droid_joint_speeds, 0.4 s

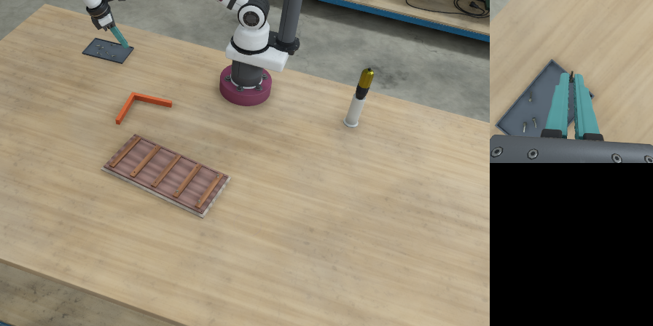R joints 83 60 67 -40 89 -51, 0 -434 812, -27 32 -91, 79 62 -2, 6. Camera 1196 291 1781, -65 -14 -75, -31 95 9

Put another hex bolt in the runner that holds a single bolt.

[-0.30, -0.81, 1.27, 0.66, -1.16, 0.70, 1.00]
